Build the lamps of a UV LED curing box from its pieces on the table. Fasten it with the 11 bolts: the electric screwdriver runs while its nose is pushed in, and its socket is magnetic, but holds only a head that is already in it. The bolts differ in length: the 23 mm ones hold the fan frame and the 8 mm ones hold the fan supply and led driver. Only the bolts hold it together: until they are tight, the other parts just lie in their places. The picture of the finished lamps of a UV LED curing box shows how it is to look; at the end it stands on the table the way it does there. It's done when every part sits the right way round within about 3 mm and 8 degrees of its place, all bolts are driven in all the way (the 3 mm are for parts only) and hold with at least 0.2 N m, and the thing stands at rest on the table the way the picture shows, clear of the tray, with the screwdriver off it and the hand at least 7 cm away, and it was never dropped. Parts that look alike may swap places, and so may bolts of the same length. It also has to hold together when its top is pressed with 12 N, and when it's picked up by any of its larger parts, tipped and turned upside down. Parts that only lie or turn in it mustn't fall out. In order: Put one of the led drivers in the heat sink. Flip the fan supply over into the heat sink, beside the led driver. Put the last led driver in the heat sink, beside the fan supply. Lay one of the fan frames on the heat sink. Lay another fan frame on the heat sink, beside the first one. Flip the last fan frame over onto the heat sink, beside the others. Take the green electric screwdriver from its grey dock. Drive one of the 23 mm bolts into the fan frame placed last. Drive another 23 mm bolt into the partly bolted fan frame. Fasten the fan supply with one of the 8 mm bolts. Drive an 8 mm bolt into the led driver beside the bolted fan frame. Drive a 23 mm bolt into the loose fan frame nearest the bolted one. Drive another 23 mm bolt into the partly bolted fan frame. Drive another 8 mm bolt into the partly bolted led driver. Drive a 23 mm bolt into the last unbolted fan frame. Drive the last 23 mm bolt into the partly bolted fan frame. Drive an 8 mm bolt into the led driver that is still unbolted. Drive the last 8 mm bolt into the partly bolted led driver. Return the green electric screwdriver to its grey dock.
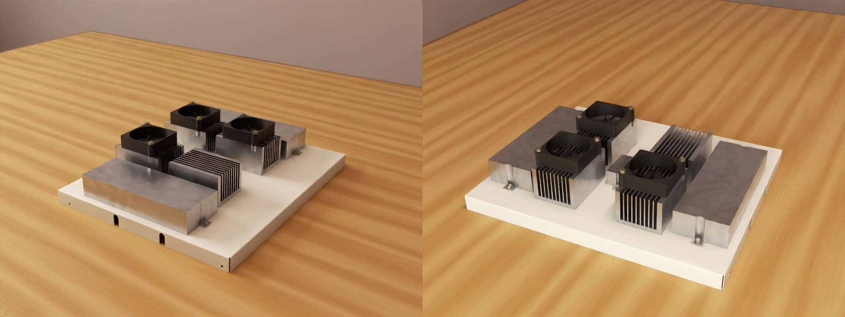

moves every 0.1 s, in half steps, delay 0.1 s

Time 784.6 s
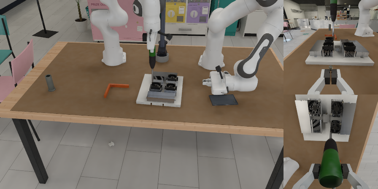C536 R508661581502600500486500401037e450570679 L580708566401501515515500599002e678615619

R499506498
R500504500
R500506500
R500508500
hold
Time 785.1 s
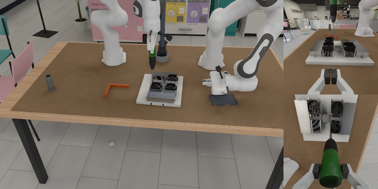C536 R508662581502600500486500401037e450570678 L580708566401501515515500599002e678615619

hold
R501506502
hold
hold
hold
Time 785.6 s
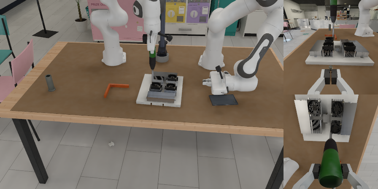C536 R509663580502600500486500401037e450570678 L580708566401501515515500599002e678615619

R503508501
R503508501
hold
hold
R499508503
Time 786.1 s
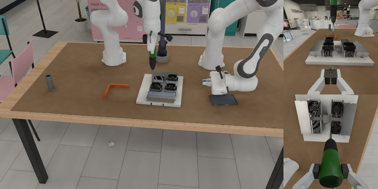C536 R509663580502600500486500401037e450570678 L580708566401501515515500599002e678615619

hold
hold
hold
R498508501
hold
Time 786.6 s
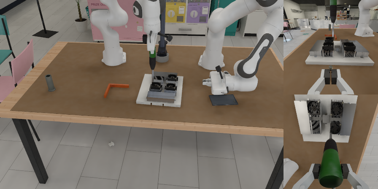C536 R509663580502600499485499401037e450570678 L580708566401501515515500599002e678615619

hold
hold
hold
hold
R499508504
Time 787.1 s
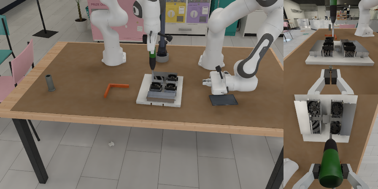C536 R509663580502600499485499401037e450570678 L580708566401501515515500599002e678615619

hold
hold
hold
hold
R499506504
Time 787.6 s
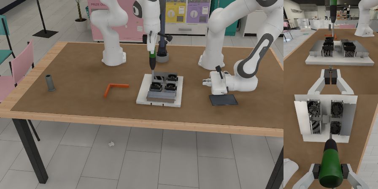C536 R509663580502600499485499401037e450570678 L580708566401501515515500599002e678615619

R503502501
R501496497
R499494498
R497492499
R500490500
